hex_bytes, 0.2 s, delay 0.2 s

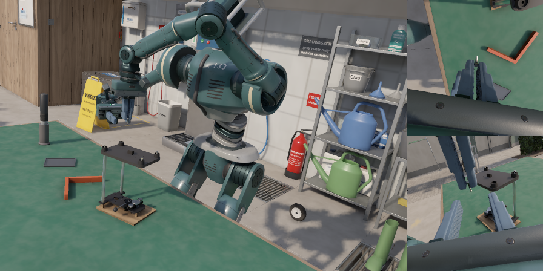R -249 352 1185, 53 6 -85, -85 1 -53, 41. L -224 324 1156, 0 100 0, -85 0 -53, 6. Base. Camera 1348, 4 30 95, 99 -13 0

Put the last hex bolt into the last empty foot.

7CD8F55E77AD61C8167028A98517A581D77D978FFE800800800
